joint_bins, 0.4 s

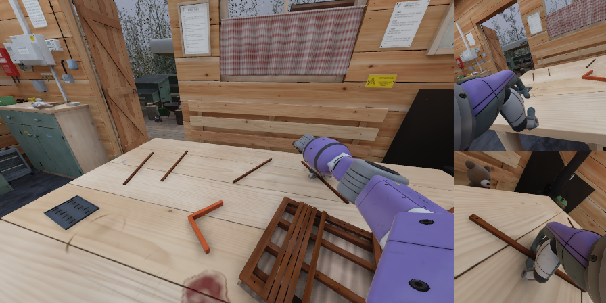R joints 87 67 -42 39 31 -86 91, 394 -759 -3, -4 -6 -100, -51 -86 7, 11, tips 17 28 106, 18 65 107, 6 43 74, -10 40 66. L joints 23 61 25 120 102 -54 -11, 470 271 126, 20 -52 -83, -82 38 -43, 12, tips 17 -28 106, 17 -67 108, 6 -43 74, -10 -41 66. Torso joints 275. Base. Head -38 26. Camera 197 -56 428, 71 -55 -44, -62 -79 0

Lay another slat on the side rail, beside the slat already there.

128 127 128 127 128 129 128 0 128 133 127 129 124 127 128 128 124 128 128 124 128 128 128 128 128 128 128 33 128 128 128 128 128 128 128 128 128 128 128 128 128 128 128 128 128 128
